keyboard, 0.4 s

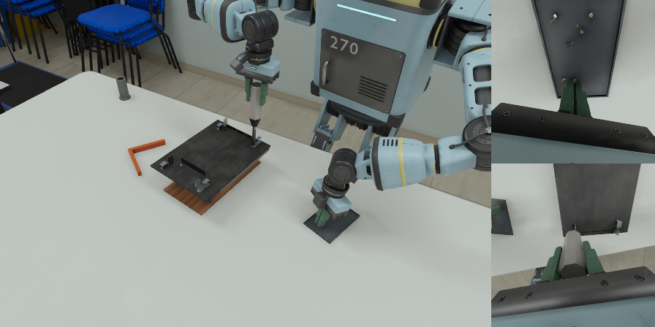R 45 550 892, 0 100 0, -87 0 49, 33. L 238 808 655, -13 99 -6, 42 0 -91, 2. Base. Camera 826, 2 67 74, 100 -3 0

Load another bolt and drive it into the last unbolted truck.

R> f1 x32 L> r33 x2
